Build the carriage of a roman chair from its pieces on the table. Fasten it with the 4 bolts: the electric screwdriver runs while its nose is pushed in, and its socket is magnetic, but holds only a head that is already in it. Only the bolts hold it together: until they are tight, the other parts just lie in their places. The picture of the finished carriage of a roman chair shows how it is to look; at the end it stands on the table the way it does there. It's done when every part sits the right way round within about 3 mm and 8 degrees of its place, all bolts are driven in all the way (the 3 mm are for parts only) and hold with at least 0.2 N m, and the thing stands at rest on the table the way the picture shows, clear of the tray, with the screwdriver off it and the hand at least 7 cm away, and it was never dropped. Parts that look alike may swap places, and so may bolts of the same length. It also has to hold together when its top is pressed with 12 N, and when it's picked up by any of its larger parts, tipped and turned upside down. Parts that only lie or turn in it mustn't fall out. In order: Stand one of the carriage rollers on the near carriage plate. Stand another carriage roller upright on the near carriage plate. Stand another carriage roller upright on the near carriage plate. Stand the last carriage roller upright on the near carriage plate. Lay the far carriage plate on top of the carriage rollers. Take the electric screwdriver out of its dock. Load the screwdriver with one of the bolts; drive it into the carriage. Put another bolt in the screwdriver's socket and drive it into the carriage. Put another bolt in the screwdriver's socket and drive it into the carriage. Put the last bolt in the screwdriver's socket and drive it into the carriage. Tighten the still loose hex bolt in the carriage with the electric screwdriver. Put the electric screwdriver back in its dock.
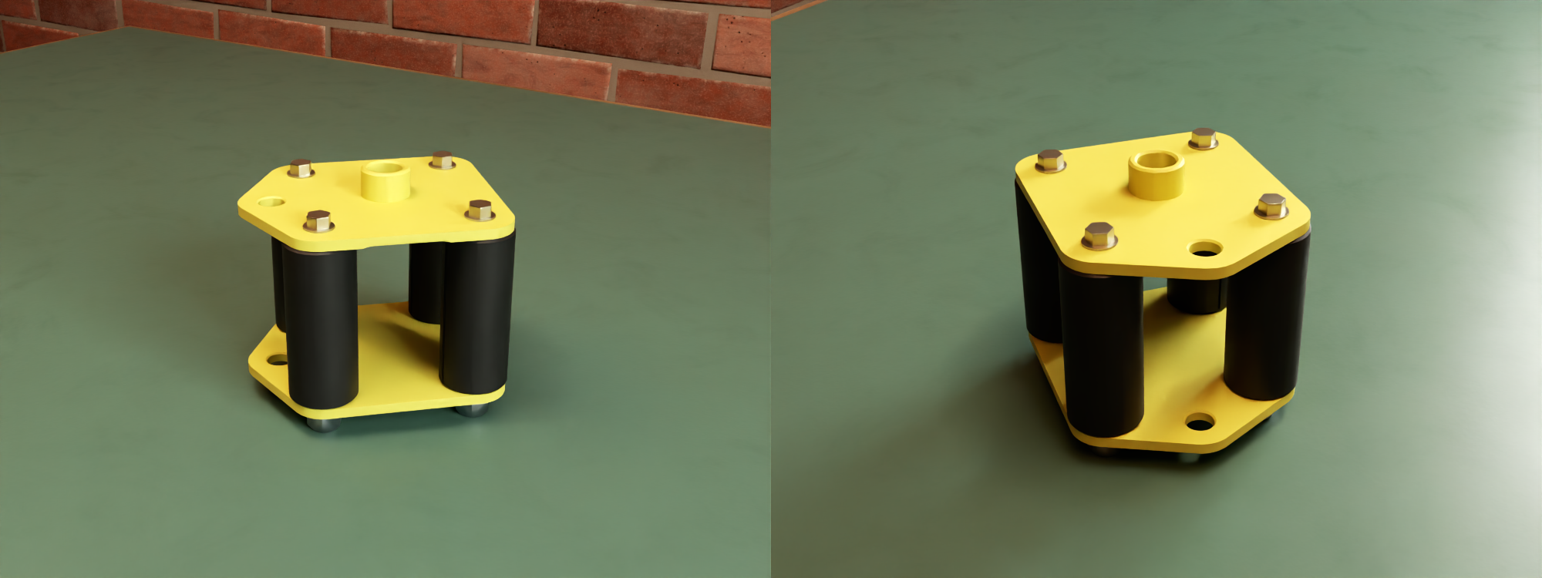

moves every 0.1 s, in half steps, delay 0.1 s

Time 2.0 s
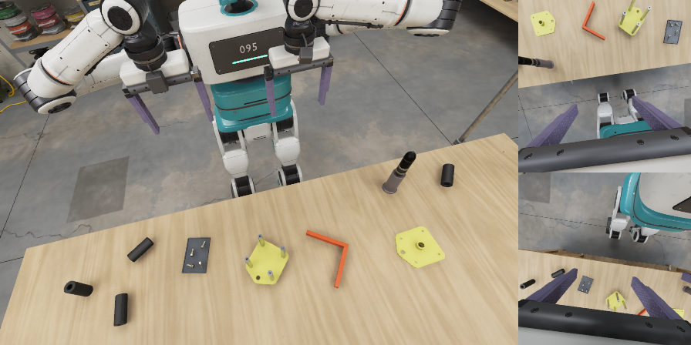C556 R444613363500600501598500520128e376580364 L516625383500600500402500479128e589576394

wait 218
B491500500
B476500500
B463500500
B459500500
B465500500
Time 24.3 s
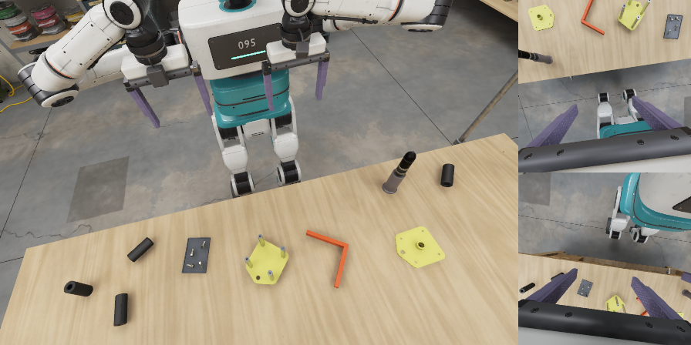C556 R441613374500600501598500520128e374580378 L514625395500600500402500479128e586576407

B480500500
L500502494 B495500496
R494502497500502500500 L496502490500502500500 B502500485
R482502504500506500500 L486502488500506500500 B502500470
R467500515500510500500 L475500491500510500500 B500500456
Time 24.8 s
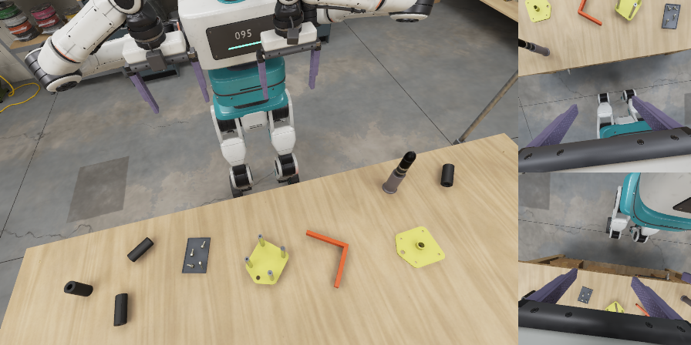C556 R437613382500600500599500516128e367580389 L510626400499600499401499483128e581576406

R463500519500512500500e467498532 L469498491500512500500 B500500445
R468500519501512499500 L472500488500512500500 B500500436
R476500515501510499500 L478500491500510500500 B500500431
R483500514501506501500e485498522 L482500495500506500500 B499500428
R490500510 L489500500500504500500 B499500429
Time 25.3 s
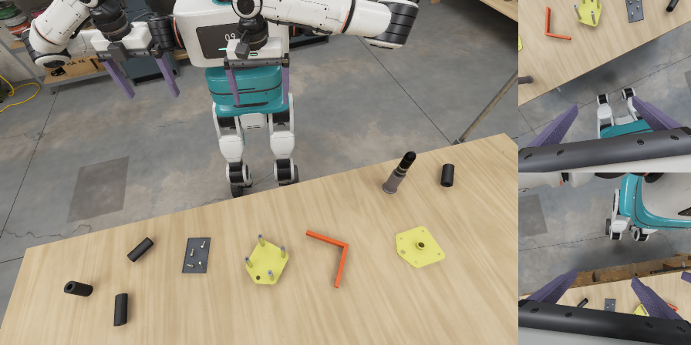C556 R411613399500600501599500483128e346580426 L486625392499600500401499516128e556576379

L497500500 B500500434
R504498496500498500500 L506500500500498500500 B500500442
R510500487500496500500 L513500499500494500500 B500500452
R516500482500494500500 L521500499499492501500 B500500464
R520500475500490500500e512500461 L527500499499490501500 B500500479
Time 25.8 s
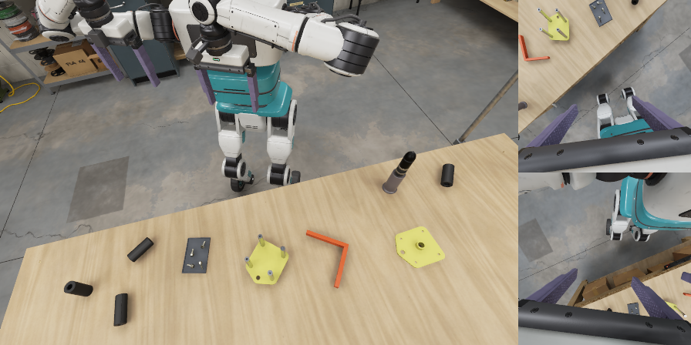C556 R398613414500600501593500463128e341580451 L470625392500600500407500536128e538577365

R523500469500488500500 L531500498500488500500 B502500492
R523500469500490500500 L531500498501490499500 B510500500
R517500475500492500500 L524500499500492500500 B524500501
R509502483 L511500497 B539500500
R502504490500498500500 L502502496501498499500 B550500499
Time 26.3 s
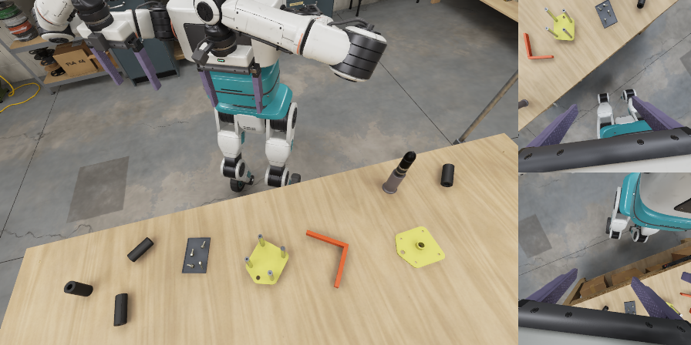C556 R400613403500600500595500469128e341579435 L474625385499600499405499530128e541576356

R499502496 B556500499
B558500499
B556500499
B549500500
R500500500 L501500501 B539500500
